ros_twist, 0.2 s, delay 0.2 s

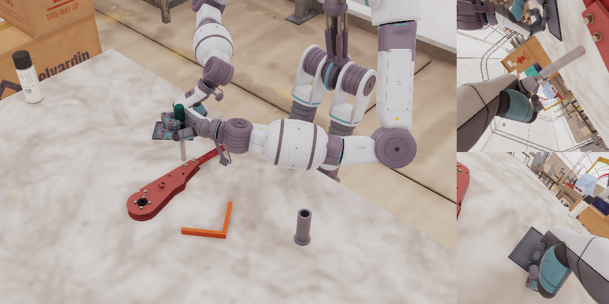R 396 -278 765, 0 0 -100, 73 -68 0, 4, tips 24 40 133, 26 75 135, 8 54 92. L 632 -145 977, 88 -47 5, 48 88 -5, 0, tips 47 -77 128, 30 -52 80, 8 -50 80. Base. Camera 1337 900 1970, -52 -54 -66, -70 71 -3

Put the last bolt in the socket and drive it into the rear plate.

right_twist: {linear: {x: 0.000, y: 0.000, z: 0.000}, angular: {x: 0.00, y: 0.00, z: 0.00}}
right_gripper: {position: 0.000}
right_thumb: {thumb_x: -0.003, thumb_y: 0.005, thumb_z: 0.002}
right_index: {index_x: 0.000, index_y: -0.006, index_z: 0.001}
right_middle: {middle_x: 0.003, middle_y: 0.003, middle_z: -0.012}
left_twist: {linear: {x: 0.000, y: 0.000, z: 0.000}, angular: {x: 0.00, y: 0.00, z: 0.00}}
left_gripper: {position: 0.000}
left_thumb: {thumb_x: 0.000, thumb_y: 0.000, thumb_z: 0.000}
left_index: {index_x: 0.000, index_y: 0.000, index_z: 0.000}
left_middle: {middle_x: 0.000, middle_y: 0.000, middle_z: 0.000}
cmd_vel: {linear: {x: 0.000, y: 0.000}, angular: {z: 0.00}}
